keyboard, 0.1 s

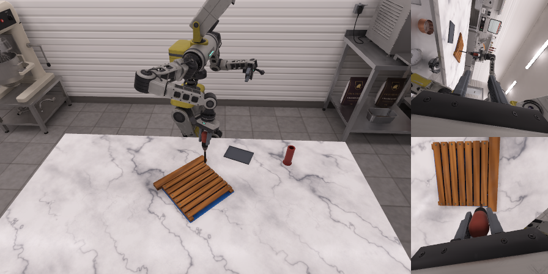R -16 790 888, -13 98 -16, -78 0 62, 32. L 258 749 1459, -32 -1 -95, 0 -100 1, 40. Base. Camera 987, -1 65 76, 100 1 0

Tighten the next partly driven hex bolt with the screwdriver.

R> d9 r1 s11 x32
